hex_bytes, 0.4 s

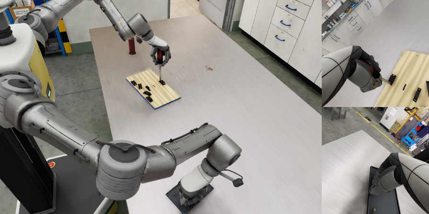R 106 788 380, 2 100 -3, -93 1 -37, 0, tips 19 44 122, 20 56 123, 7 47 76, -11 43 67. L -4 664 1074, -3 100 0, -100 -3 -5, 18, tips 15 -31 134, 26 -64 135, 6 -67 134, -11 -46 60. Base. Camera 794, 0 67 74, 100 0 0

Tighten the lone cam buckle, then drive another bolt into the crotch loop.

800800800800800800FFF8008008008008008008018017E080080D7DE7E78007F3800800800F6D7F37F77F4800800800800800800800800800800800800
